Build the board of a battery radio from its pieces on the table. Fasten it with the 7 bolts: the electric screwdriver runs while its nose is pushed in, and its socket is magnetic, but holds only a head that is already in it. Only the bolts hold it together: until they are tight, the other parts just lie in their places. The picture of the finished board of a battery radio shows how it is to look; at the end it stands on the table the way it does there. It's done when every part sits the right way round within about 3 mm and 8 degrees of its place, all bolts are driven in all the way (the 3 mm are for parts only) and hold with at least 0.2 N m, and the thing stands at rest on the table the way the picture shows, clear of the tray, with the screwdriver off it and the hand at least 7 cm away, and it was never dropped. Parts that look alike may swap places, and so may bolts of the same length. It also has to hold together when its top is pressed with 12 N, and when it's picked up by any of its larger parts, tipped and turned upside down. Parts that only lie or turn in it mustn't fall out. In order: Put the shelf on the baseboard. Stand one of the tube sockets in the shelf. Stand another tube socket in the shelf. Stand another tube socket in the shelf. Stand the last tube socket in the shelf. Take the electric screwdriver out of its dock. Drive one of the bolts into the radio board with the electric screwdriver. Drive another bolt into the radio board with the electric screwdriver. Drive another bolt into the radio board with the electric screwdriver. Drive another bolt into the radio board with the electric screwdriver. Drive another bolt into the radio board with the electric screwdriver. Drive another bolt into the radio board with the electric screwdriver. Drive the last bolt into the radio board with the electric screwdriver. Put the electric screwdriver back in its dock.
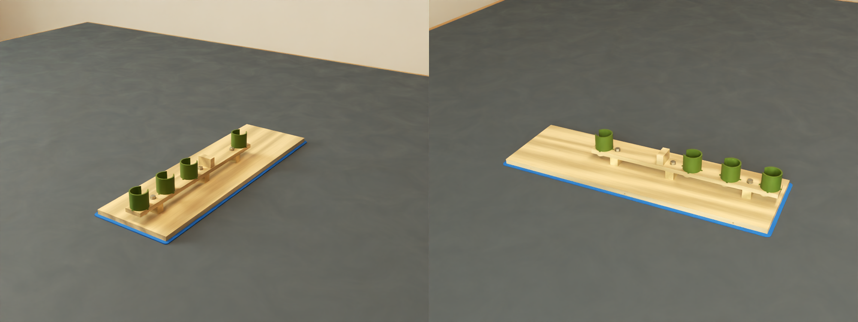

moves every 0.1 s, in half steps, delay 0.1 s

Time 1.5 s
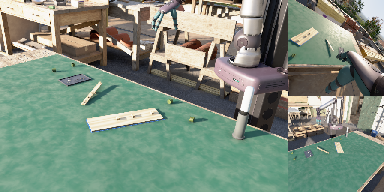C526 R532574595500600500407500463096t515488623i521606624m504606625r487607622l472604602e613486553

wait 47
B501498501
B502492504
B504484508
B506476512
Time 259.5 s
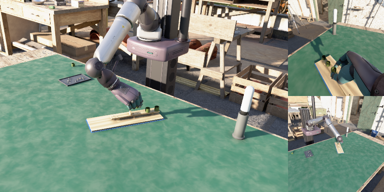C526 R500635499530585543583499445008t515529624i516560626m507545565r490542557l479541552e493541554

hold
hold
hold
hold
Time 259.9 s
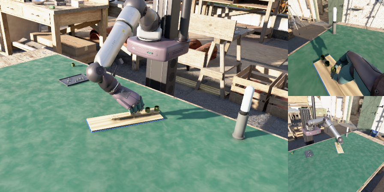C526 R501638498530585544583499444008t515529624i516560626m507545565r490542557l479541552e493544552

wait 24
R501500502501502502500
R502504504503508505500
R502508504506510508500
R502510504
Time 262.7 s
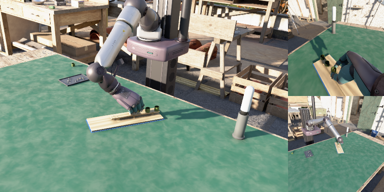C526 R501638499530585544582501443008t515529624i516560626m507545565r490542557l479541552e493544552

R500510504503506505500
R500508504
hold
hold
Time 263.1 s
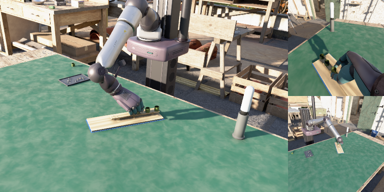C526 R501640499529584545580504440008t515529624i516560626m507545565r490542557l479541552e494544552

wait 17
Rt501507498i501494498
Rt500503499i500497499
Rt500499500i500501500
Rt500497500i500503500
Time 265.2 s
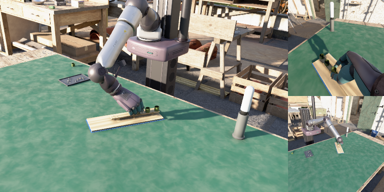C526 R501640499529585545580504440008t515529624i515560626m507545565r490542557l479541552e495544552

Rt500495500i499505500
Rt500492500i499510500m500500502r500499502l500499502
Rt500496500i500508500r500499504l501498503
Rt500499500m500498505l500499505
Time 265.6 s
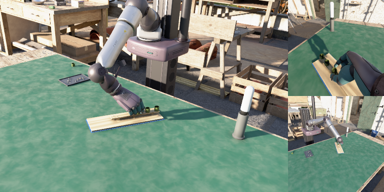C526 R501640499529585545580504440016t515524624i515566626m507545565r490542558l479541553e495544552

Ri500501500m500499504
Rt500501500m500500506r500500502l500500503
Rm500500505r500500502
Rm500500502r500500502l500500502
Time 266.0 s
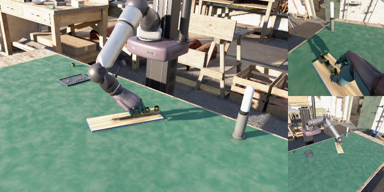C526 R501640499529585545580504440019t515523624i515571626m507543570r490541562l479539558e495544552

Rm500500502r500500502
Rr500500502l500500501
hold
Rr500499502
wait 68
R501490502t500499500e493496504
R502474504
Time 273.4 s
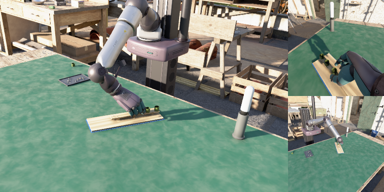C526 R501640499529585545580504440019t515523624i515571626m507543574r490540566l479539560e495544552

R497456511500502500500
R488444520498508501500
R475446538496518502500
R459454560495530503500
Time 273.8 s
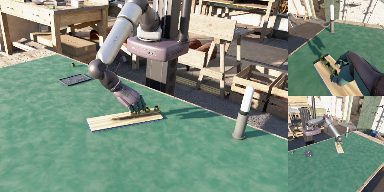C526 R501635500530585544579504439020t515522624i515571626m507543574r490540566l479539560e494539554

R445466580494540505500
R437476596492546506500
R433482602493550508500
R430486604493550508500
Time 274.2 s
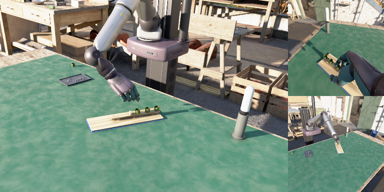C526 R494629509535587536567503426020t515522624i515571626m507543574r490540566l479539560e493526562

R429486602496552509500
R429490602496552509500
R429492602496552509500
R432496603496550509500
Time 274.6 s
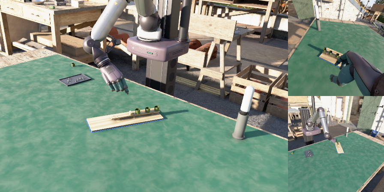C526 R483628524539589522544503410020t515522624i515571626m507543574r490540566l479539560e490514572

R432496603497550511500
R433496602497552511500
R433494602499552512500
R434494604499552512500
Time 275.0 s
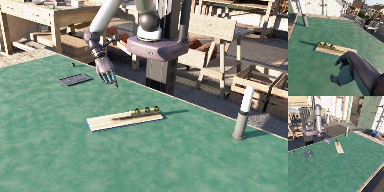C526 R473627539539592509518502402020t515522624i515571626m507543574r490540566l479539560e488507581

R433496602501552511500
R435498601501552511500
R434500599501552511500
R434498599501550511500
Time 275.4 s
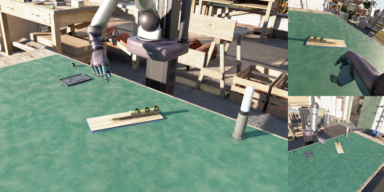C526 R462627554535594499489502401020t515522624i515571626m507543574r490540566l479539560e486502589

R433498602503550510500
R435498601504552512500
R435500601506552511500
R435500601506552511500
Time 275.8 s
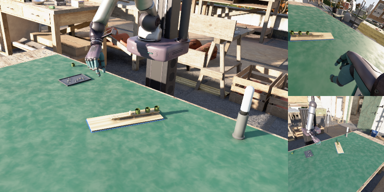C526 R452626568528596491463502407020t515522624i515571626m507543574r490540566l479539560e483499595

R433500602506552511500
R436500603506552511500
R438502602507552510500
R439504599506552508500
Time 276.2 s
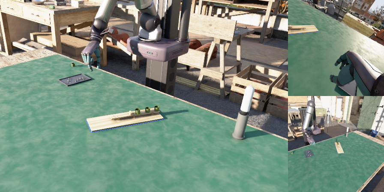C526 R441627584519597487439501421020t515522624i515571626m507543574r490540566l479539560e481498599

R438504597508552507500
R437506596508552507500
R435506597510552506500
R434508595510552506500
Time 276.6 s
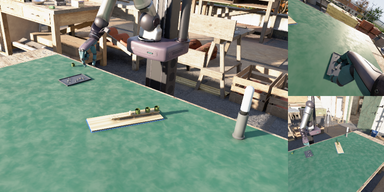C526 R431627599512598486419501441020t515522624i515571626m507543574r490540566l479539560e477499601

R434508595510552506500e468520490
R434508595510552506500
R433508597512552505500
R433510597512552505500
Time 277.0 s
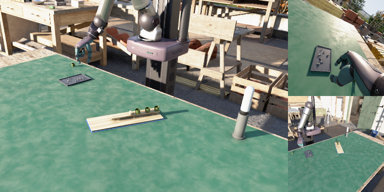C526 R421629613506599488406501465020t515522624i515571626m507543574r490540566l479539560e472501600

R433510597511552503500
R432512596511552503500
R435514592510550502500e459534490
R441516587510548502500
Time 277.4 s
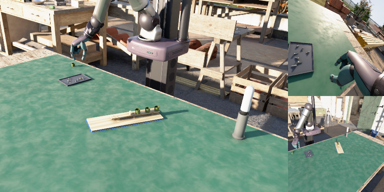C526 R410631628501600493400501492020t515522624i515571626m507543574r490540566l479539560e466505600

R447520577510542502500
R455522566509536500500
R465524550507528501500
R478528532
